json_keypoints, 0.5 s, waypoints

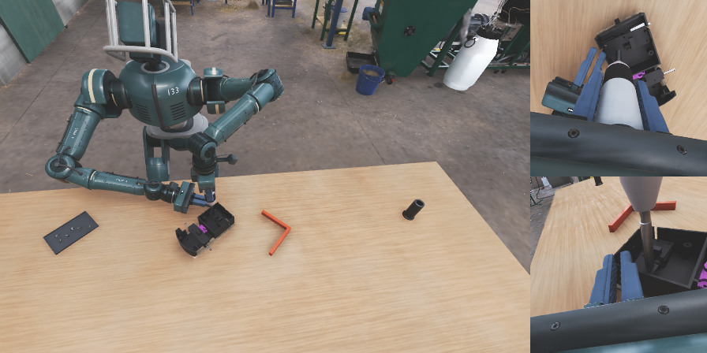R 441 164 67, 24 95 -20, 97 -25 0, 7. L 480 173 181, 0 0 -100, 100 0 0, 37. Base. Camera 1007 234 863, -64 15 -75, 15 99 6
{"right": {"points": [412.2, 49.9, 91.1, 428.0, 167.1, 66.8, 454.4, 160.4, 66.8]}, "left": {"points": [479.7, 172.7, 300.5, 508.0, 173.0, 180.5, 451.3, 173.0, 180.5]}, "base": [0.0, 0.0, 0.000]}

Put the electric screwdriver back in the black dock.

{"right": {"points": [412.5, 48.9, 87.8, 427.5, 166.1, 62.2, 455.3, 159.0, 62.0]}, "left": {"points": [480.0, 172.8, 301.0, 490.6, 173.1, 181.0, 469.3, 173.1, 181.0]}, "base": [0.0, 0.2, 0.000]}
